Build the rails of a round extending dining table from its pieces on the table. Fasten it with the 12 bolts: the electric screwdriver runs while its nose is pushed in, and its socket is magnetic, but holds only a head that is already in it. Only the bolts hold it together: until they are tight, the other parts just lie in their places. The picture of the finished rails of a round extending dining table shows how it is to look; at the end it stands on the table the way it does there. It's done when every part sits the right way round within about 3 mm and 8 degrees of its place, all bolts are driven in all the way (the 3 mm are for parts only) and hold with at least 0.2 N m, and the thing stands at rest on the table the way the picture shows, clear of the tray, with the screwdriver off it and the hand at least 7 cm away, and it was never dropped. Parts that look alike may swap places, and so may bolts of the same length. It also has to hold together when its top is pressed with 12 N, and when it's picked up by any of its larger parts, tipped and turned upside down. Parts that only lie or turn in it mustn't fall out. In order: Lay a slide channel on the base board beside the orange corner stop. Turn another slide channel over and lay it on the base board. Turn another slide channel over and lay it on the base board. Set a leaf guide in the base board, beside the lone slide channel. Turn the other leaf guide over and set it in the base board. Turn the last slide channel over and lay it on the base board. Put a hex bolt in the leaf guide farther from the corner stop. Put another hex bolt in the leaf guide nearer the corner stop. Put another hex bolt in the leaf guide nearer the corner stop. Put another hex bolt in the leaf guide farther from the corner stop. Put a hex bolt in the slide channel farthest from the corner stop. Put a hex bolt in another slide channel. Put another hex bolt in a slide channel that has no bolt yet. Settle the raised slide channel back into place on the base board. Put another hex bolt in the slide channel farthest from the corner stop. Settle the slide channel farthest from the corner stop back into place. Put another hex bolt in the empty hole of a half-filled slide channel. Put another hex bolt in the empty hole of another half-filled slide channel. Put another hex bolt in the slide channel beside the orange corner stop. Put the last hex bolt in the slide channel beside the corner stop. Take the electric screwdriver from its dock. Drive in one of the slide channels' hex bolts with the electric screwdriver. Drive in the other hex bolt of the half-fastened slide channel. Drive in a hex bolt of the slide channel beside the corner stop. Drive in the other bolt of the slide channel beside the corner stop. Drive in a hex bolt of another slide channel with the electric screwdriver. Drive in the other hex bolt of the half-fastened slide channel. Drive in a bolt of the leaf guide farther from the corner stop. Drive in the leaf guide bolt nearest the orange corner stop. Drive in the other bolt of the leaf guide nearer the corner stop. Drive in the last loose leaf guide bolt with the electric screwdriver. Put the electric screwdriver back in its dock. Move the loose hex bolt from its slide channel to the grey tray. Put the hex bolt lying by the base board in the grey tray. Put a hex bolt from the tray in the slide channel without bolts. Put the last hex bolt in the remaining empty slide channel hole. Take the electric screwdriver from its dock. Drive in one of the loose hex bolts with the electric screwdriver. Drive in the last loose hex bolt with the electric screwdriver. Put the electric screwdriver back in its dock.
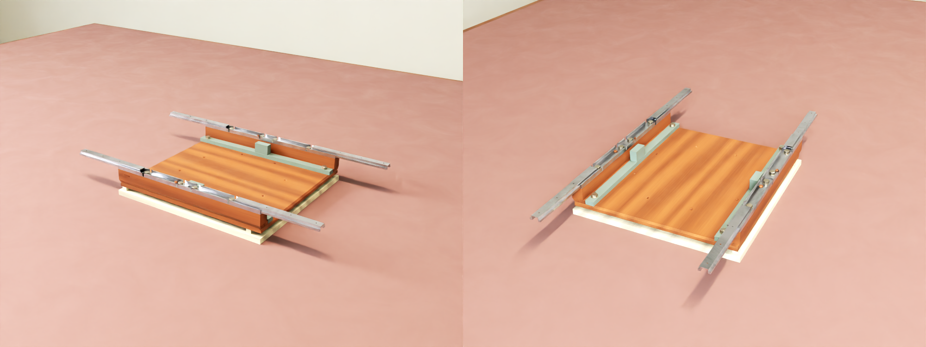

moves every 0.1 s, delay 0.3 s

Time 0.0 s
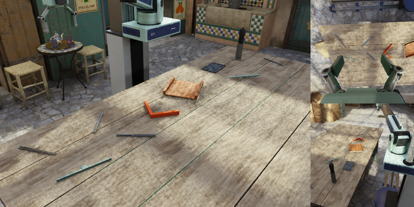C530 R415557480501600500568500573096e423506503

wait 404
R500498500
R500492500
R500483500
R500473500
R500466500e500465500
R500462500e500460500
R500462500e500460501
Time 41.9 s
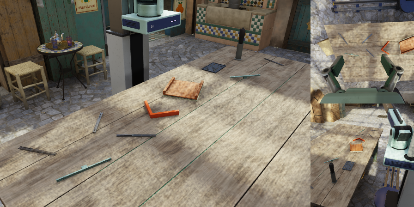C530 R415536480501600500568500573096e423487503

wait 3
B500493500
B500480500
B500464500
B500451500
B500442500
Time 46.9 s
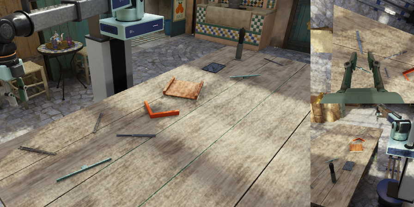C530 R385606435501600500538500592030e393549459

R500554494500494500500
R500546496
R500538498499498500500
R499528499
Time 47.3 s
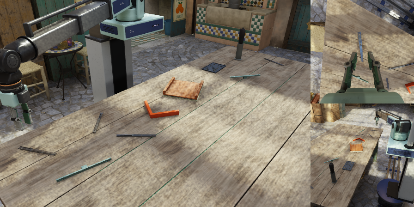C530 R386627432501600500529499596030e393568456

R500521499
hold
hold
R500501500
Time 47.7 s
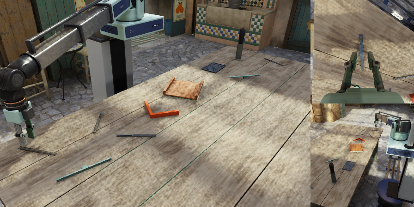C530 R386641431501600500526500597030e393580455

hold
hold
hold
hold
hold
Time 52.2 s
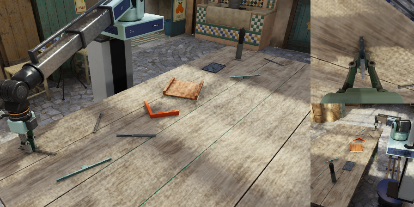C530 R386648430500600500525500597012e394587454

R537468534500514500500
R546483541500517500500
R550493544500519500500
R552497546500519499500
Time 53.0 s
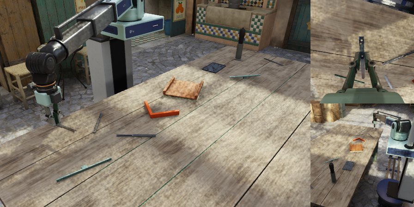C530 R408633450500600500551500586012e412573472

R551500547501519499500
R552500547500519499500
R552500547500520499500
R553500546500520500500
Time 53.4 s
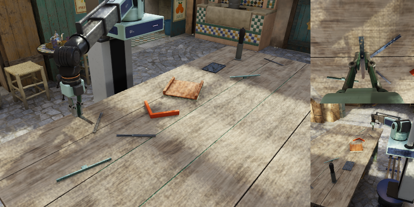C530 R425633465500600500569500573012e427572488

R553500546500519500500
R552500546500519500500
R551500547500519499500
R551500547500519499500
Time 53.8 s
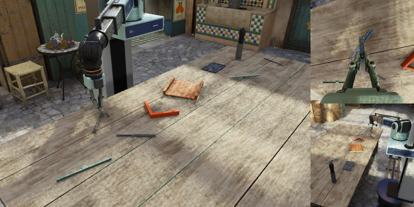C530 R442633480500600500583500555012e443572503

R552500547500519499500
R552500547500519499500
R553500547501519499500
R552500547501520499500
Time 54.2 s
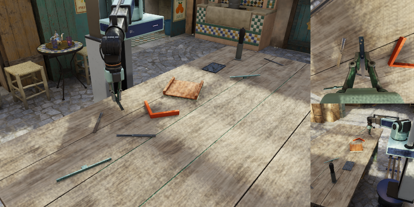C530 R459633496501600499593500536012e457572519

R552500547501520500500
R551500547500519500500
R551500546500519500500
R551500546500519499500
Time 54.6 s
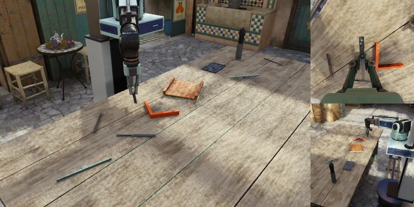C530 R477633511501600500599499515012e472572534

R551499545500519499500
R549499544500519499500
R546499542500517499500
R539502536500515499500
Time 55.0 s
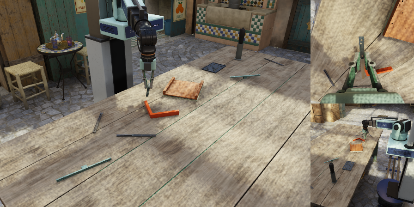C530 R496633528500600499600500490012e489571552

R532506530500512499500
R521510520501509500500
R512513511
R505511504
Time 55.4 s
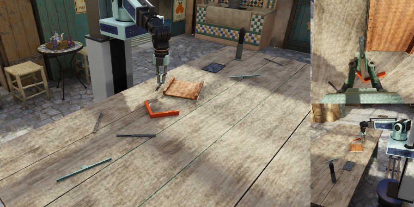C530 R508633540500600499597499474012e498571562

hold
hold
hold
hold
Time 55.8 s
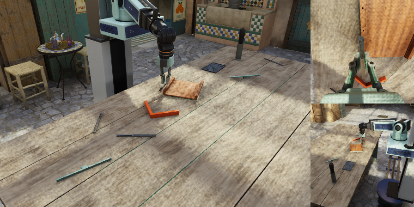C530 R513636544500600500595500468012e502574566

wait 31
R501502500
R502507500
R503512499
R503513499
R503511499
R502508499
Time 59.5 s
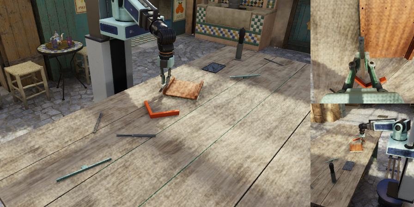C530 R513637544500600500595500468012e503575565

R501505499
hold
R500501500500500499514
R500501500500500500510
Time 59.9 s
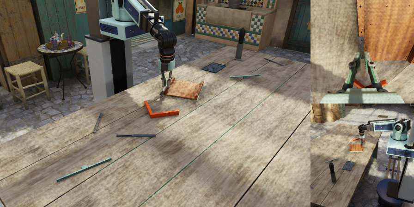C530 R514641543500600500595500468012e504578565

hold
R500500500500500500500
hold
hold
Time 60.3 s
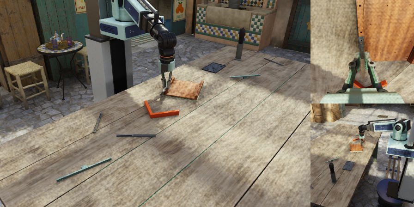C530 R514642543501600500595499468017e503579565

hold
hold
hold
hold
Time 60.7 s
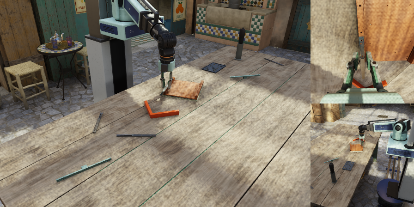C530 R514642543501600500595499468022e503579565

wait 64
R500499500
R500489499
R500479497501498500506
R498473488504493499500
R497475478507487498500
R496484469509482498500
R496492465510479498500
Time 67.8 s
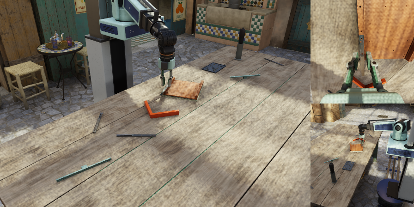C530 R514638543501600500595499469027e503576565

R495497464511478499500
R495499463511478500500
R494500463511478501500
R495501463511479501500
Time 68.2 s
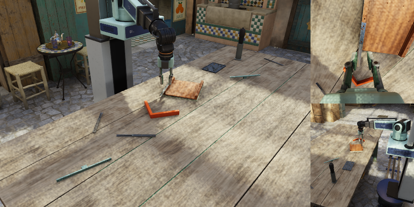C530 R513632533502599511599499488028e502572552

R494501463511479502500
R495500463511478502500
R495500463511478503500
R494499463511478504500
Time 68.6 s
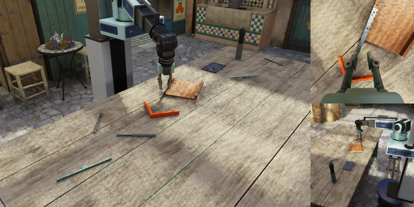C530 R511632521498597523599499513028e504573533

R493500463511479505500
R494499463510479505500
R494500463510478506500
R494499463509478506500
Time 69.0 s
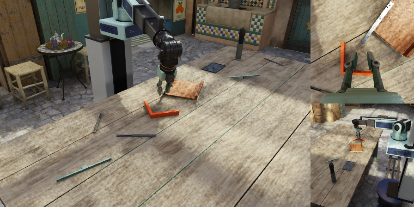C530 R508632507486593534592499540028e509576511

R494499463509478507500
R494499463508478507500
R494499462508478508500
R494499462508478509500
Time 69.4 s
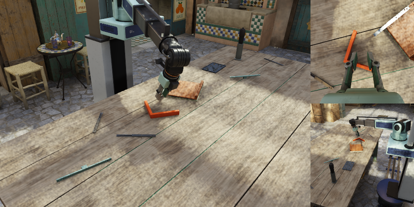C530 R507632497473588538581499559028e514578500

R494499462507479509500
R494499462506479509500
R494499462505478510500
R495499462505478510500
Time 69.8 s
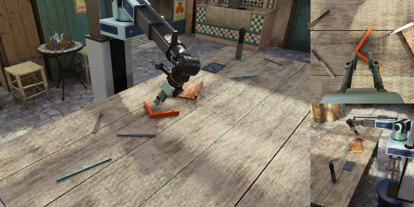C530 R504632484456582537563499577028e521581487

R495499462505478511500
R494499461504478511500
R494499461503478511500
R494500461502478511500
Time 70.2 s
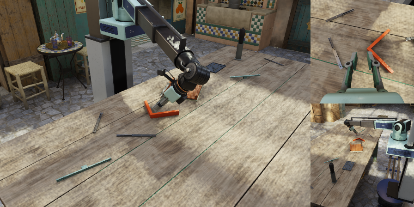C530 R502632472439574529543499590028e528585479

R495505463502479511500
R495511466501481510500
R496521475501486507500
R497527484500491504500
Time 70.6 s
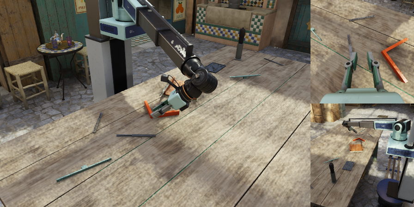C530 R500631459425565515519500598028e534589473

R499527492
R500523497499498501500
R500513499
hold
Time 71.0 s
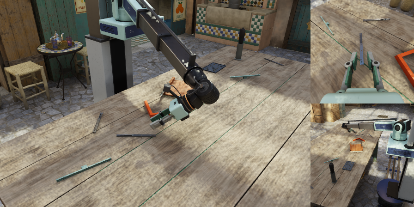C530 R499638451419558504504499600028e536598471

R500502500500500500500
hold
hold
hold
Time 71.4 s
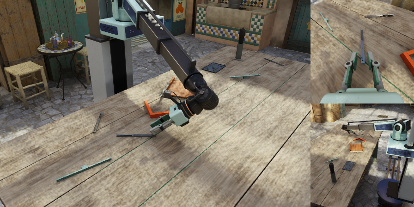C530 R499643450418558502503500600028e537604471

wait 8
R500501500
R500506500
R500511500
R500514500
R501513500
R501511500
R501508500
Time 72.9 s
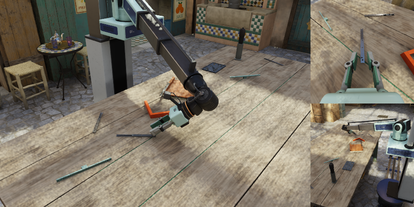C530 R499644450418558502503500600028e537605471

R500505500
hold
R500501500500500500483
hold
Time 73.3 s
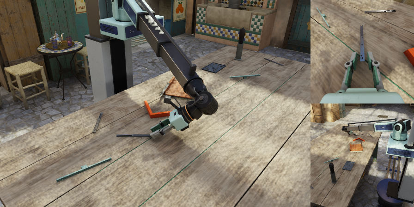C530 R499648450418558502503500600028e537609471

hold
hold
hold
hold
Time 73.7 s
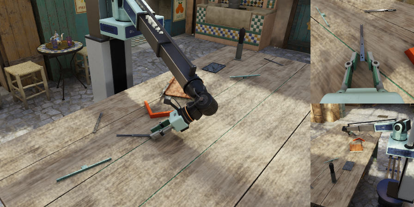C530 R499649450418558502503500600018e537609471

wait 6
R500499501500500499500
R499492500500500497500
R498484500500500493500
R497476500500500487500
R496472500499500481500
R496470500499500477500
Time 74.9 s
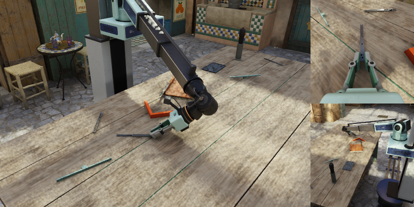C530 R499648450419559502503500600012e536606471

R496469500499500476500
R497469500500500476500
R496470500500500476500
R496470500499500475500
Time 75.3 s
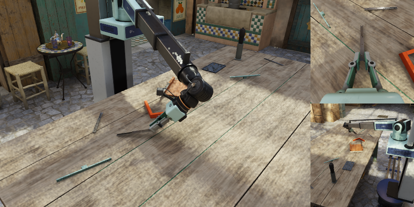C530 R498640450431572502503500600012e529594472

R495472500499500475500
R496472500499500475500
R496474500499500476500
R496477500500500476500
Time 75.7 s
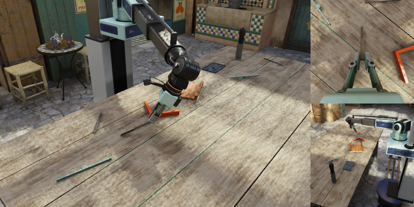C530 R497630450453588502503500600012e517576473

R496479500500500475500
R496481500500500475500
R496482500499500475500
R496484500499500475500
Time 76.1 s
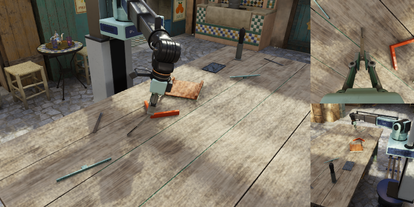C530 R496621450479598500503500600012e502564474

R496487500499500475500
R496490500499500475500
R496491500499500476500
R497494500499500476500
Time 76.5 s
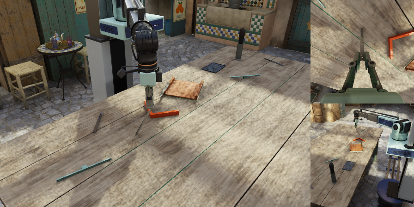C530 R495615450508600500503500600012e487557475

R497497500500500476500
R497501500500500475500
R498503500499500475500
R498505500499500475500
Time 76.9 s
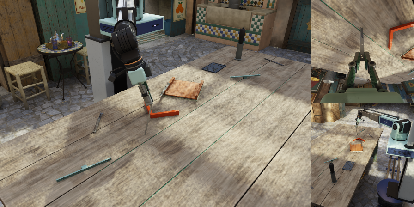C530 R494612450535594499503500600012e472557476

R495507501499500477500
R484510501500500484500
R471512501500500494500
R461515502500500505500
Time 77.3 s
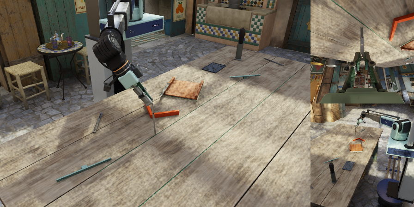C530 R493613450562578498503500600012e456567476

R457517502500500514500
R457520501501500519500
R459523501501500521500
R463527500501500522500
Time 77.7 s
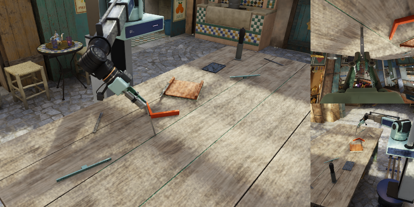C530 R485616450568573498503500600012e448572477

R467530501501500522500
R472532501500500522500
R475534500500500522500
R478534500500500521500
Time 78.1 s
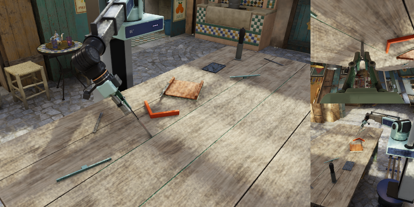C530 R472623451552586498503500600012e444571477

R482534500501500520500
R486531500501500517500
R490527500500500515500
R493523500500500513500
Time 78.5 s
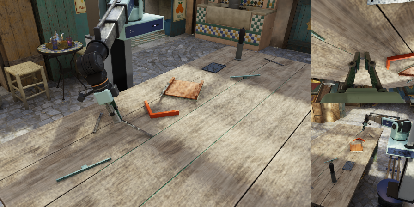C530 R463634451530595499503500600012e448576477

R495519500500500511500
R497515500500500509500
R498513500500500507500
R499511500500500505500
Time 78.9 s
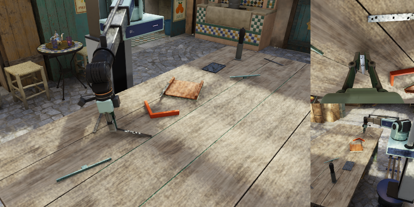C530 R459643451512599500503500600012e453583476

R499509499500500505500
hold
R500503500500500502518
hold
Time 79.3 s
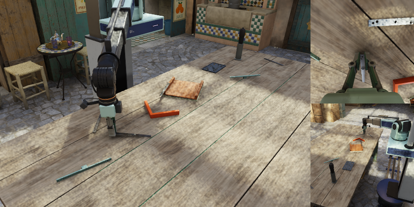C530 R458648451503600500503500600012e457586476

hold
hold
hold
hold
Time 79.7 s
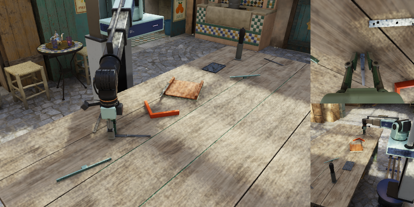C530 R458650451500600500503500600031e458588476

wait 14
R503499499
R511498499
R520498499
R528499499
R528501499
R523503499
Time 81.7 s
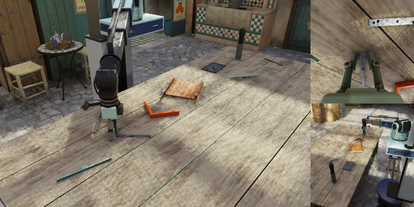C530 R459649451500600500503500600030e459587476

R516503500
R509503500
R504501500
hold
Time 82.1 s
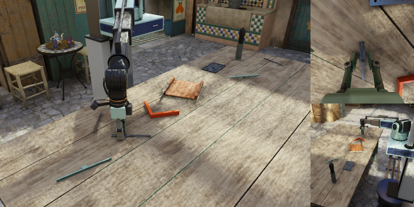C530 R467649451500600500503500600030e467587475

hold
R500501500500500500470
hold
hold
R500501500
